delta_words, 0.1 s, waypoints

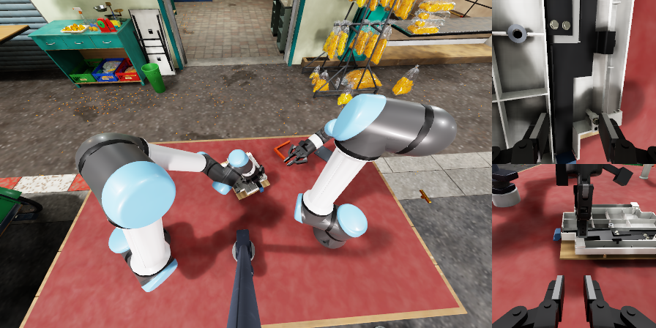R 240 742 521, -78 47 -42, -47 0 88, 20. L 58 802 445, 33 93 18, 82 -37 44, 51. Camera 852, 0 83 56, 100 0 0

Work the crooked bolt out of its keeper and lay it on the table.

R right 1 tipaway 0 L down 2 tipaway 0 close 10
